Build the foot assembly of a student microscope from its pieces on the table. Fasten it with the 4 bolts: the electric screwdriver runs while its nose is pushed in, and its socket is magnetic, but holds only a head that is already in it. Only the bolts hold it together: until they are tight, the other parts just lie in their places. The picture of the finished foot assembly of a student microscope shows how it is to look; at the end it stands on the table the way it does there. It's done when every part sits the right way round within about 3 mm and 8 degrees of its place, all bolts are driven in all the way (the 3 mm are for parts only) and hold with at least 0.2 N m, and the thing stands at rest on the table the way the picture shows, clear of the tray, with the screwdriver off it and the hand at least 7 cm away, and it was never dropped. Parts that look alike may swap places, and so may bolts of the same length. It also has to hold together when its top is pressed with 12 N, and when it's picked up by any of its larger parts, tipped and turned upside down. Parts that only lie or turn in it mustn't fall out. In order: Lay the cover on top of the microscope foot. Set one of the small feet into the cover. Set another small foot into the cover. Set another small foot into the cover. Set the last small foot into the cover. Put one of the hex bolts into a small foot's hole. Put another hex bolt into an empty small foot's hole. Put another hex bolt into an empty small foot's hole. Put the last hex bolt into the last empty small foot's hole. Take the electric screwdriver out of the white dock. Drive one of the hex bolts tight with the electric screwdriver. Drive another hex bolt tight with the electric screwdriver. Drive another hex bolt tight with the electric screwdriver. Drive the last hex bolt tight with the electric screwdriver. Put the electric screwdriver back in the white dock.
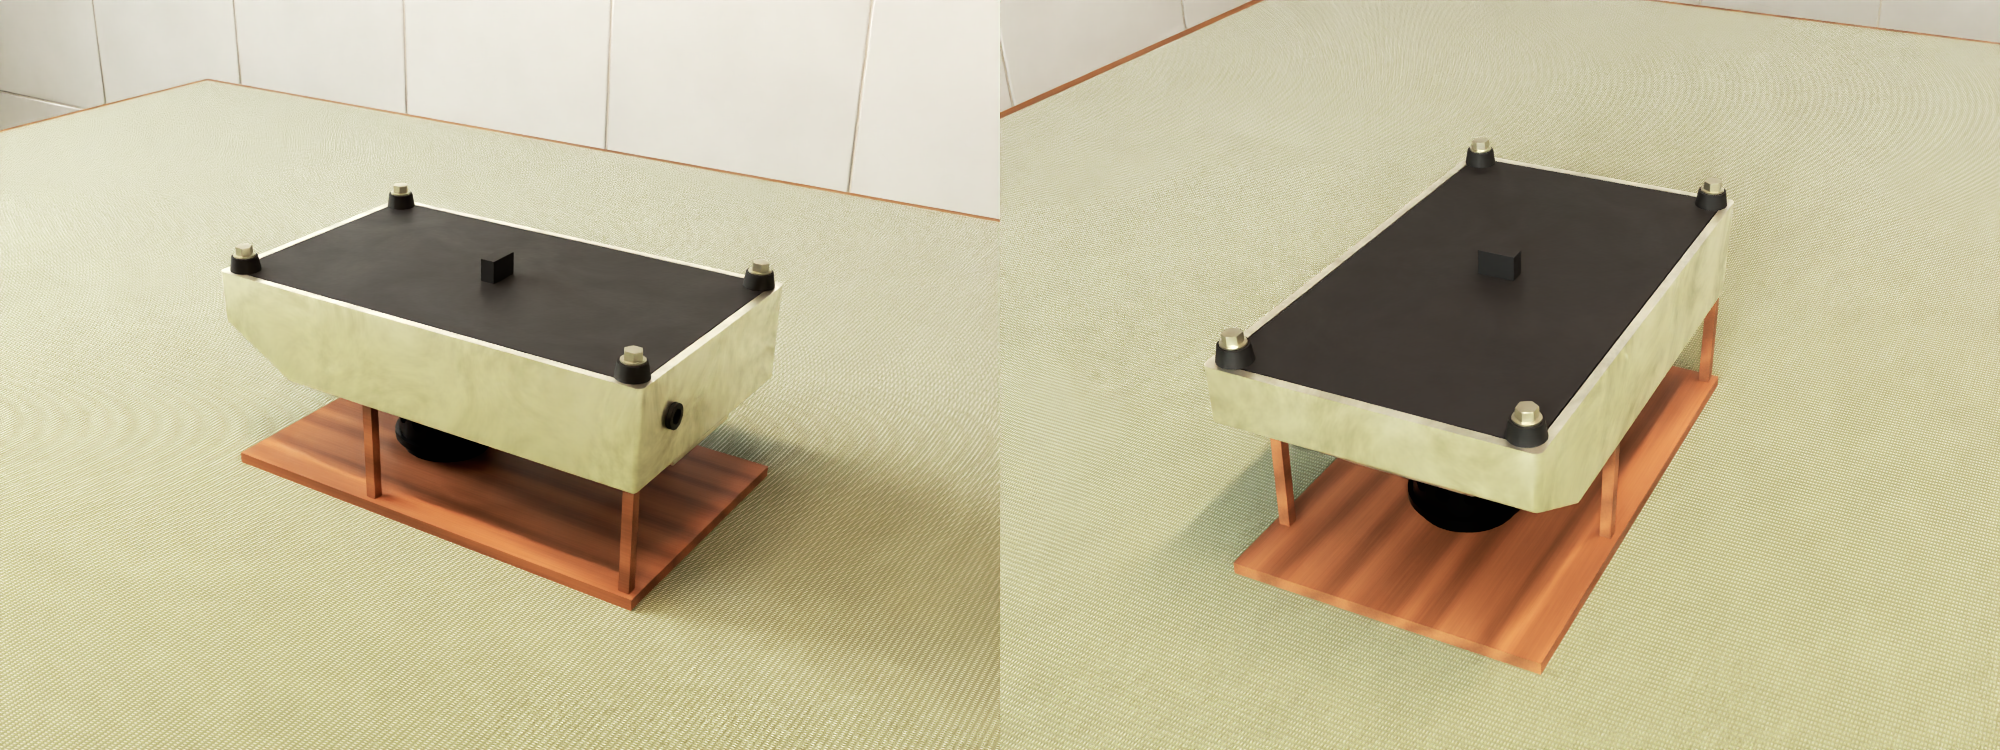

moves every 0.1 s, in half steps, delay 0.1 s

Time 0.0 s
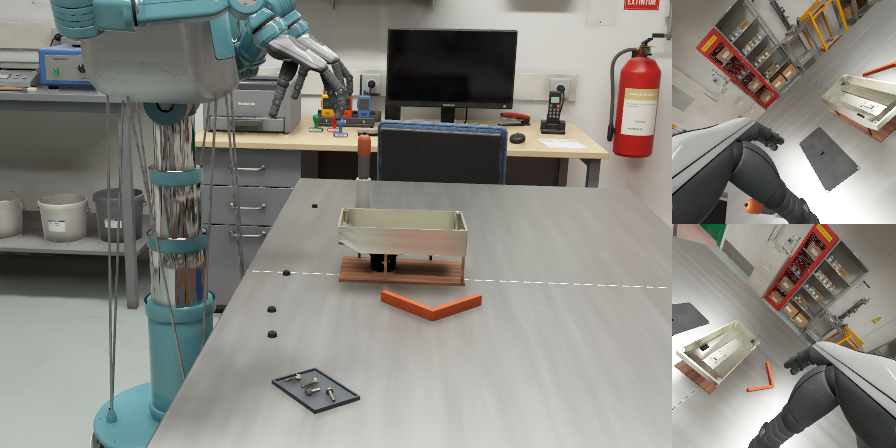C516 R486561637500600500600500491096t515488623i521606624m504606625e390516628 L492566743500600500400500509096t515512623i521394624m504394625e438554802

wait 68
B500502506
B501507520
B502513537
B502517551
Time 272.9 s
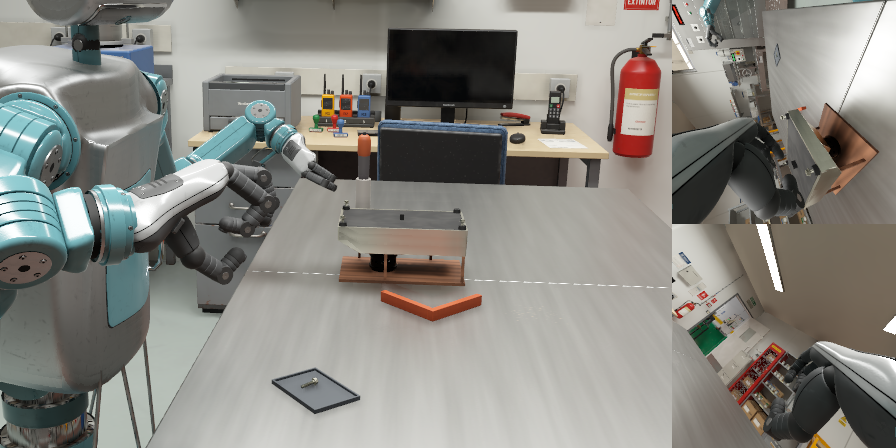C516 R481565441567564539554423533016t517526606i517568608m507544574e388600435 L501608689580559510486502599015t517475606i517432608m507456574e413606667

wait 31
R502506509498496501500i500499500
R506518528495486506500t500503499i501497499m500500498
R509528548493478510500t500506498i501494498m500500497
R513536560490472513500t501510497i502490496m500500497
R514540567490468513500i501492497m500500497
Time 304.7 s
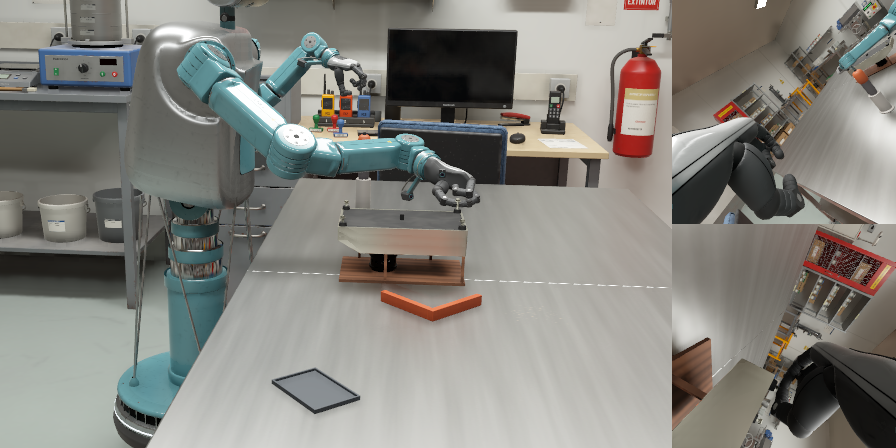C516 R564615684492530405600497491000t518541606i520554607m506545563e477592704 L517585903533591473430542557015t517475606i517432608m507456574e436600923

R501504502
hold
hold
hold
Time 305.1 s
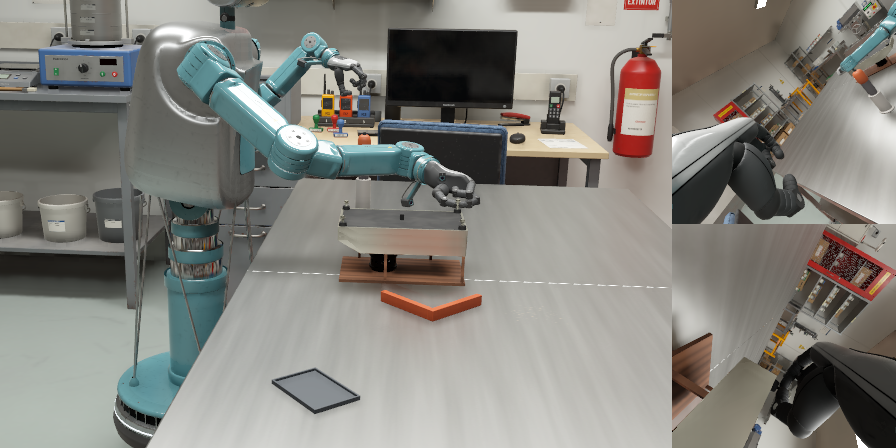C516 R564615684492524403600497491000t518541606i520554607m506545563e478593705 L517585903533591473430543557015t517475606i517432608m507456574e436600923

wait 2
Rt500502499i500497498
Rt500499500i500501500
hold
Rt500498500i500502500
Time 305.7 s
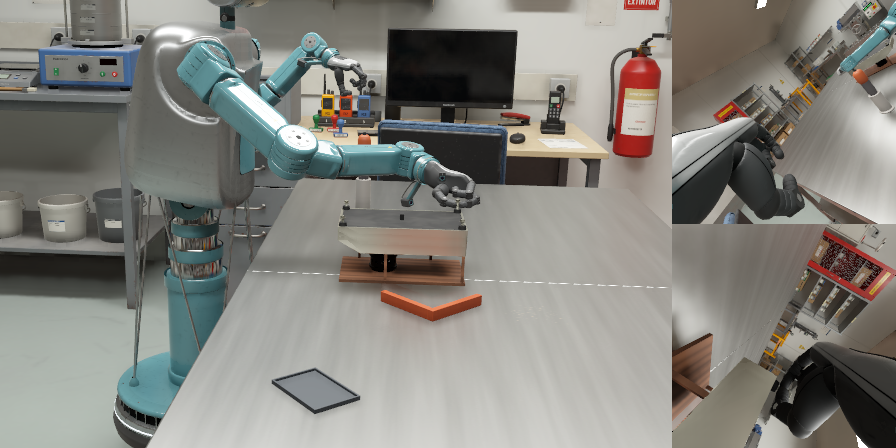C516 R564615684492524403600497491000t518540606i519554607m506545563e478593705 L517585903533591473430543557015t517475606i517432608m507456574e436600923

Rt500497500i500503500
Rt500497500m500499502
Rt500497500m500499505
Ri499500500m500500506
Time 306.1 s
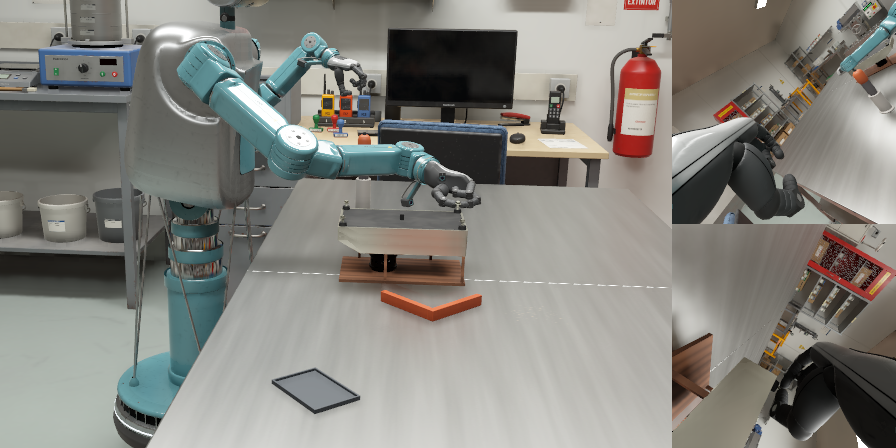C516 R564615684492524403600497491000t518538606i519557607m506545563e478593705 L517585903533591473430543557015t517475606i517432608m507456574e436600923

Rt500496500i499504500m500500506
Rm500500506
Rt499497500m500500502
Rm500500502
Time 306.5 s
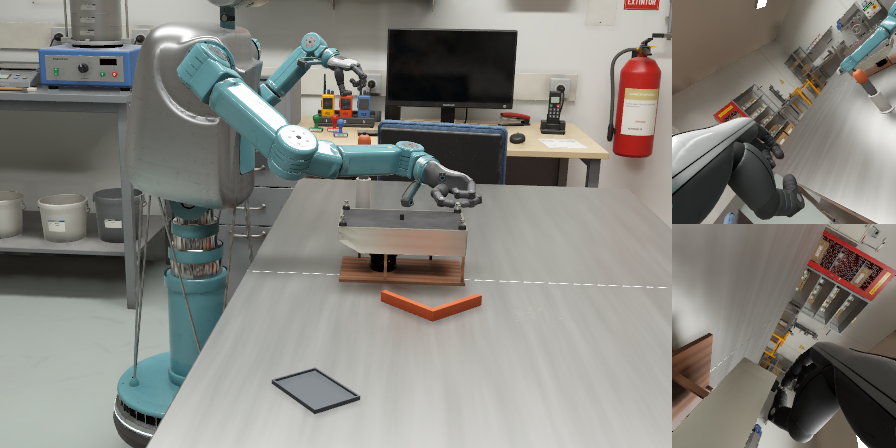C516 R564615684492524403600497491003t518534606i519560607m506544571e478593705 L517585903533591473430543557015t517475606i517432608m507456574e436600923

R500496507502500499500t499494500i499505500m500500502
R501488517t500496501i499502500m500500502
R501484522509498498500t500495500i499505500m500500502
R501482517517498499500t500499500i500501500
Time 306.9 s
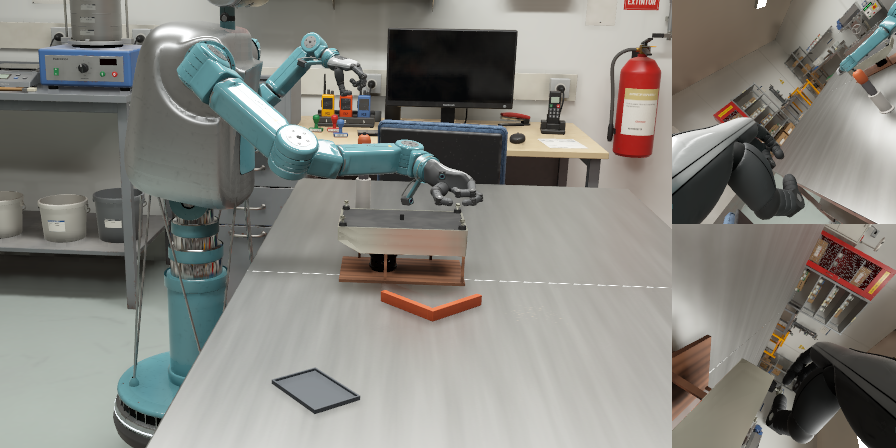C516 R564614686492525404600497491010t517530606i518564607m506544573e478593706 L517585903533591473430543557015t517475606i517432608m507456574e436600923

R501480512524498499500t500498500i500503500
R503480510529496498500i500501500
R503480510532496499500t500498500i500502500
R500480510530496500500
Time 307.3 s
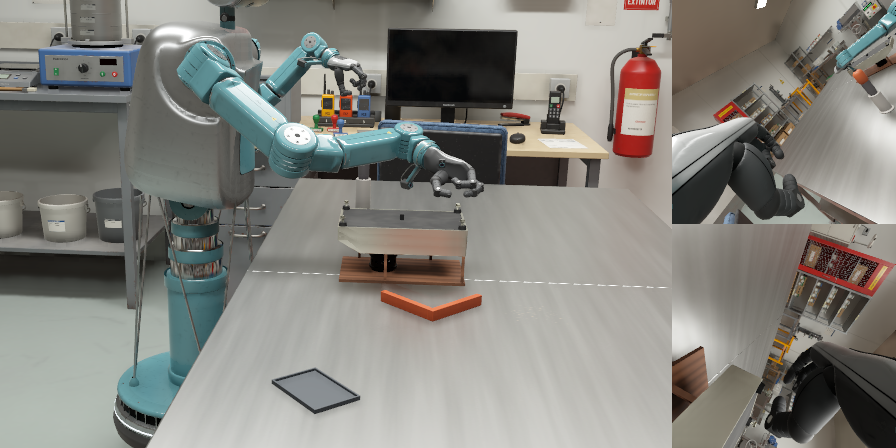C516 R565611689495540409600497493013t517528606i518567608m506544574e478591704 L517585903533591473430543557015t517475606i517432608m507456574e436600923

R499482508526496501500
R499486506522498499500
R500490503514498499500i499500500
hold
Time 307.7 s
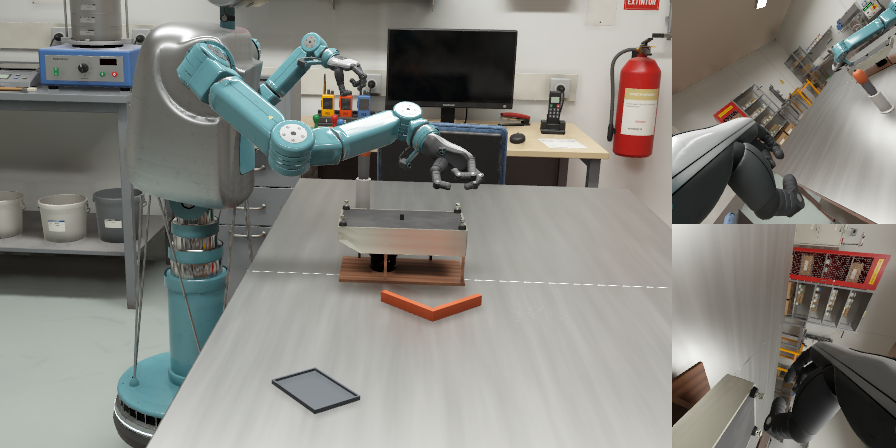C516 R565608691497557418600498495015t518526606i518568608m506544574e477590702 L517585903533591473430543557015t517475606i517432608m507456574e436600923

hold
hold
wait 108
R502498496500502500500
R501490472500508500500
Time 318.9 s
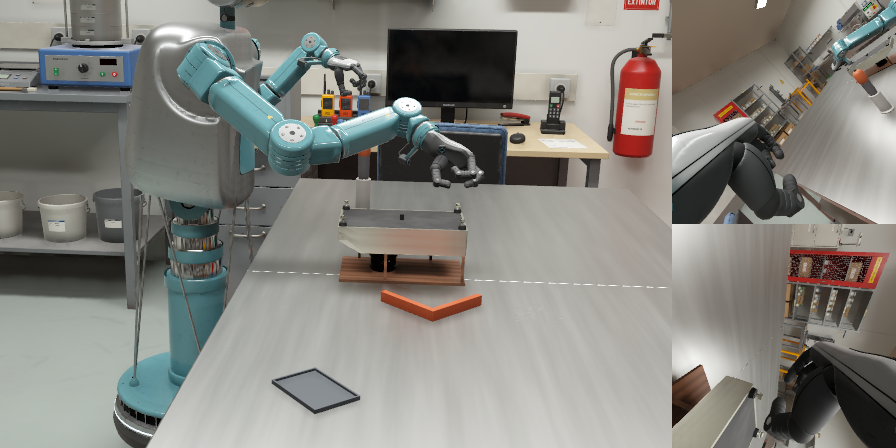C516 R565608691498559419600498495015t518526606i517568608m506544574e477590701 L517585903533591473430543557015t517475606i517432608m507456574e436600923

R501482442500514500500
R500482414500518500500
R500484402500522500500
R500490397500524500500e510472490
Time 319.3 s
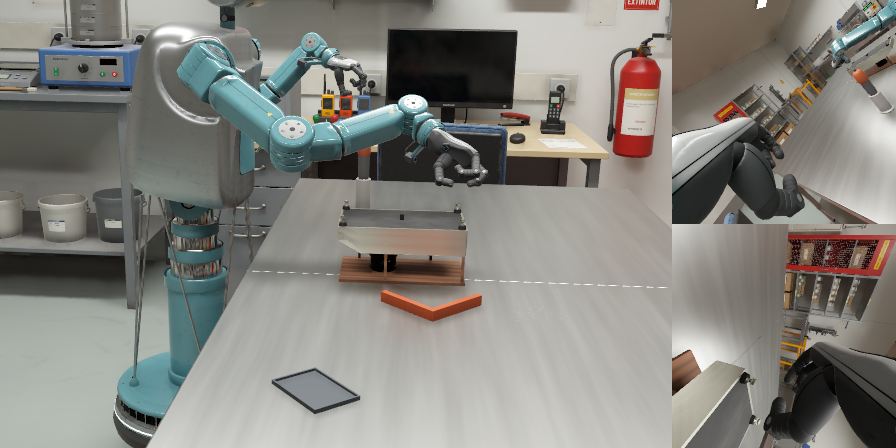C516 R565605680491559420599498487015t518526606i517568608m506544574e477587700 L517585903533591473430543557015t517475606i517432608m507456574e436600923

R500500402499522498500
R501516422499518498500
R501526449500512500500
R500520477
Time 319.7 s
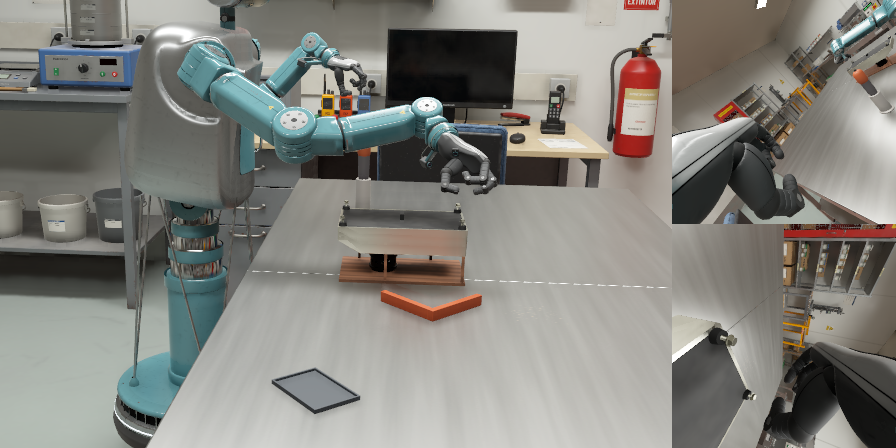C516 R564605661478559422596497471015t518526606i517568608m506544574e480582699 L517585903533591473430543557015t517475606i517432608m507456574e436601923

hold
hold
R501500502
hold
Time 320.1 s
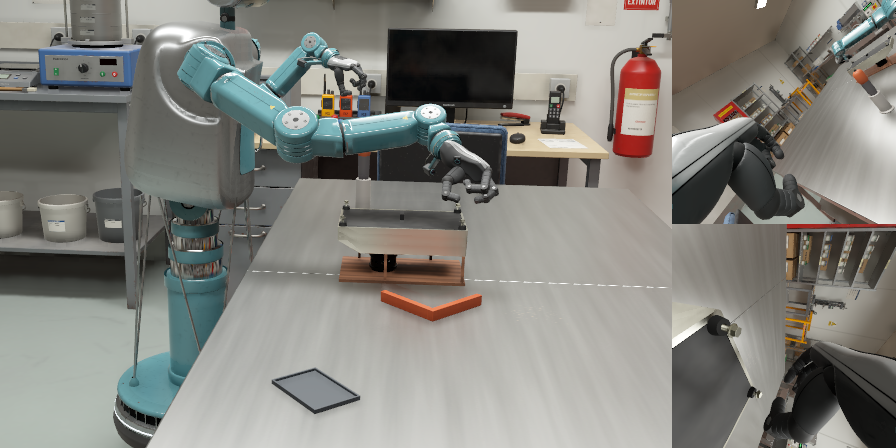C516 R564608658476559423595498469015t518526606i517568608m506544574e480582700 L517585903533591473430543557015t517475606i517432608m507456574e436601923

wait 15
R500506497
R497520492
R495534486
R493540485
